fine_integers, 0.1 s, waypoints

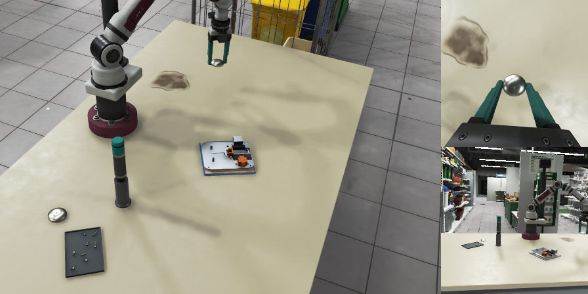R 234 392 878, -1 0 -100, 76 65 -1, 51. Camera 786 -1160 1820, -24 73 -64, 93 36 7
23425,39249,87820,-13165,-28398,101,5076

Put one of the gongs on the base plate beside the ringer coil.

26371,32181,88428,-13282,-28438,50,4077
